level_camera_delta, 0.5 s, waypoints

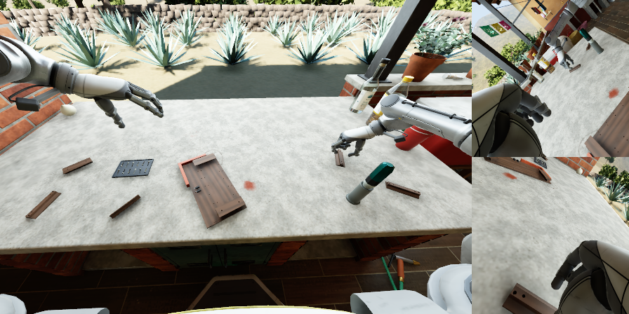R 492 515 513, -2 100 -7, -94 0 33, 26, tips 15 21 123, 17 80 123, 7 47 80, -11 44 72. L -286 259 406, 18 95 25, -94 24 -25, 104, tips 9 10 133, 25 -113 135, 6 -113 135, -11 -113 132. Base. Camera 546, 0 72 69, 100 0 0

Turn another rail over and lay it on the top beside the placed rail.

R500528499499499500499t500500500i500501500m499500500r500500500 L500500500t500500500i500500500m500500500 B500500500
